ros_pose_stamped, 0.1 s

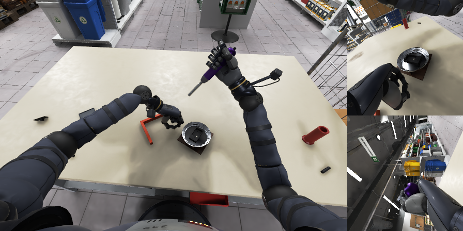R 569 -89 1133, -8 71 70, 98 17 -6, 0, tips 35 61 104, 20 35 72, 5 35 71, -9 32 64, -22 31 61. L 489 26 779, -25 -11 -96, -30 95 -3, 0, tips 18 -41 106, 19 -53 108, 7 -44 65, -10 -42 57, -22 -41 52. Base. Camera 125 4 1359, 60 4 -80, 7 -100 0
right_pose: {position: {x: 0.5694, y: -0.0889, z: 1.1332}, orientation: {x: -0.271, y: -0.279, z: -0.586, w: 0.711}}
right_gripper: {position: 0.0000}
right_thumb: {thumb_x: 0.0348, thumb_y: 0.0609, thumb_z: 0.1043}
right_index: {index_x: 0.0196, index_y: 0.0354, index_z: 0.0719}
right_middle: {middle_x: 0.0054, middle_y: 0.0349, middle_z: 0.0710}
right_ring: {ring_x: -0.0093, ring_y: 0.0320, ring_z: 0.0638}
right_little: {little_x: -0.0221, little_y: 0.0311, little_z: 0.0608}
left_pose: {position: {x: 0.4887, y: 0.0259, z: 0.7792}, orientation: {x: 0.150, y: -0.979, z: 0.036, w: 0.136}}
left_gripper: {position: 0.0000}
left_thumb: {thumb_x: 0.0178, thumb_y: -0.0406, thumb_z: 0.1056}
left_index: {index_x: 0.0189, index_y: -0.0533, index_z: 0.1077}
left_middle: {middle_x: 0.0066, middle_y: -0.0445, middle_z: 0.0647}
left_ring: {ring_x: -0.0100, ring_y: -0.0423, ring_z: 0.0573}
left_little: {little_x: -0.0217, little_y: -0.0412, little_z: 0.0523}
base: {forward: 0.0000, left: 0.0000, turn_left: 0.000}

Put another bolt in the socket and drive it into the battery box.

right_pose: {position: {x: 0.5634, y: -0.0702, z: 1.1181}, orientation: {x: -0.272, y: -0.279, z: -0.586, w: 0.711}}
right_thumb: {thumb_x: 0.0340, thumb_y: 0.0724, thumb_z: 0.0972}
right_index: {index_x: 0.0214, index_y: 0.0454, index_z: 0.0539}
right_middle: {middle_x: 0.0057, middle_y: 0.0419, middle_z: 0.0530}
right_ring: {ring_x: -0.0102, ring_y: 0.0429, ring_z: 0.0532}
right_little: {little_x: -0.0221, little_y: 0.0421, little_z: 0.0488}
left_pose: {position: {x: 0.4897, y: 0.0294, z: 0.7958}, orientation: {x: 0.215, y: -0.955, z: 0.098, w: 0.180}}
left_thumb: {thumb_x: 0.0190, thumb_y: -0.0446, thumb_z: 0.1028}
left_index: {index_x: 0.0200, index_y: -0.0506, index_z: 0.1061}
left_middle: {middle_x: 0.0066, middle_y: -0.0443, middle_z: 0.0649}
left_ring: {ring_x: -0.0101, ring_y: -0.0420, ring_z: 0.0573}
left_little: {little_x: -0.0211, little_y: -0.0404, little_z: 0.0532}
